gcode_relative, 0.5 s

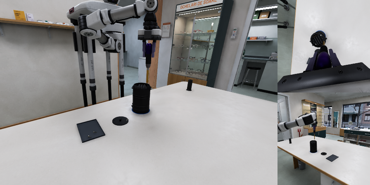R 736 -78 336, 0 0 -100, 86 50 0, 35. Base. Camera 1242 -581 377, -71 62 -34, 65 76 3

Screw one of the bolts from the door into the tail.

G91 G1 X0.6 Y-1.7 Z-17.6 A0.0 B0.0 C0.0 S0.5
